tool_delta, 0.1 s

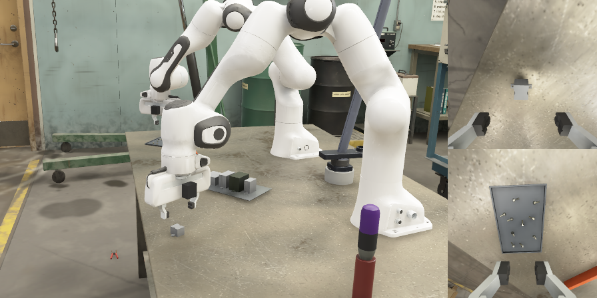R -270 491 2137, 1 100 0, 90 -1 -44, 30. L -112 512 1215, -1 100 0, 69 1 73, 80. Camera 1346, 0 27 96, 100 -1 0

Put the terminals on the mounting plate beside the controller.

L500500501500500500460
